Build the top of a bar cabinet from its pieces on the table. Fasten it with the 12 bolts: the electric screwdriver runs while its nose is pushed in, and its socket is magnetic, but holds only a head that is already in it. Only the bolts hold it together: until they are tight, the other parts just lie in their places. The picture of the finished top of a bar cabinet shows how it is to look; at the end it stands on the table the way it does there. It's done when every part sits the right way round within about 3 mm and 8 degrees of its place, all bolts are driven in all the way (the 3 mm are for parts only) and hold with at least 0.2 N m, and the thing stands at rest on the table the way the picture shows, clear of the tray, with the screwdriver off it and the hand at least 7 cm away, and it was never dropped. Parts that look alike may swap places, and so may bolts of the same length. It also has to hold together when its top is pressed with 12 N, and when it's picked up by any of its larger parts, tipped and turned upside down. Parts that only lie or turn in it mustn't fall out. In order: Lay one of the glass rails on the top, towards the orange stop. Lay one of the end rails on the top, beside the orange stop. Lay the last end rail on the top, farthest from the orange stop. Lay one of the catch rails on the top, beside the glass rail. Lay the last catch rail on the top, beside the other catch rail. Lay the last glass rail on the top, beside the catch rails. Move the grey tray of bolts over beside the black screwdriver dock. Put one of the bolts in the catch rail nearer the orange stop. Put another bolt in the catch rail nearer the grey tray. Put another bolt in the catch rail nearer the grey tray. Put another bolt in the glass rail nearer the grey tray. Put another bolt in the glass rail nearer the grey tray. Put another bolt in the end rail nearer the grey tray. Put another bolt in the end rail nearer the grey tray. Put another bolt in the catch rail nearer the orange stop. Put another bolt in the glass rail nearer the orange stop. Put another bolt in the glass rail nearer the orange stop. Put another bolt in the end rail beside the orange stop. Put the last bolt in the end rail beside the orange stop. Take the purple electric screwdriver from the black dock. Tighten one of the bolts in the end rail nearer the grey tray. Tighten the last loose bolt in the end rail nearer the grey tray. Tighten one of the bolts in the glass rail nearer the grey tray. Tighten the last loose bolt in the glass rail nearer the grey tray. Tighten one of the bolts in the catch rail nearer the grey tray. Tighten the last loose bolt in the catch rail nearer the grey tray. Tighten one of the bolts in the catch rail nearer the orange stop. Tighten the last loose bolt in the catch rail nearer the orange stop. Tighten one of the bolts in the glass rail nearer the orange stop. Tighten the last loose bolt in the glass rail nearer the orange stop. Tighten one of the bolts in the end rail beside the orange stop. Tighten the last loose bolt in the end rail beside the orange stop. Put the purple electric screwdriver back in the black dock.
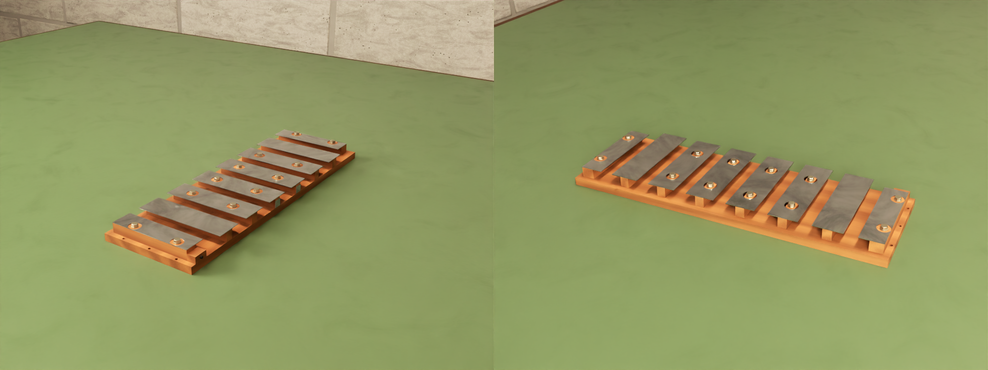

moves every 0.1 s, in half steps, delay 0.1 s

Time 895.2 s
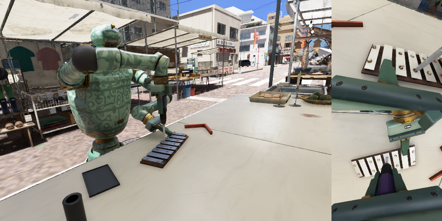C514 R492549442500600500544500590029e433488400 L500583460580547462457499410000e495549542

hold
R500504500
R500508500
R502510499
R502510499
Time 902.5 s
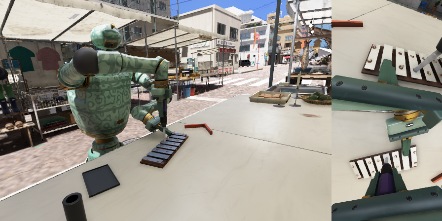C514 R492553442500600500544500590029e434488401 L500583460580547462457499410000e495549542

R502506499
R502506499
R502502499502496499500
R502498499502494499500
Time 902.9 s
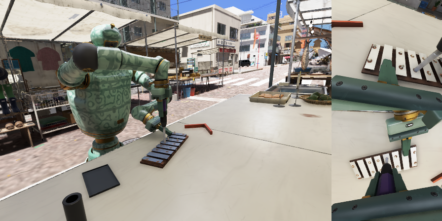C514 R492552442500600499543501590029e433486401 L500583460580547462457499410000e495549542

R502492499502496499500
R502484499
R507474506
R512478515
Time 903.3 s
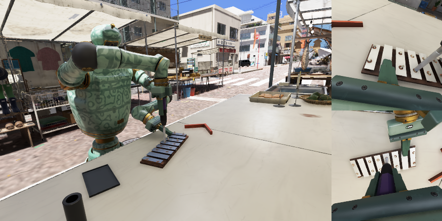C514 R492549442500600500541500591029e433485401 L500583460580547462457499410000e495549542

R523490525500502500500
R528498534500504500500
R524502529500506500500
R519502521
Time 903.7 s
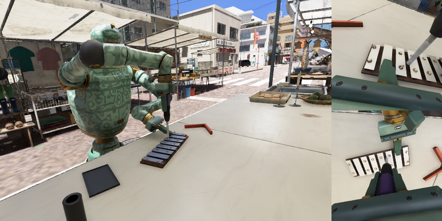C514 R497547448500600500543500590029e437484405 L500583460580547462457499410000e495549542

R510502509
hold
hold
hold
hold
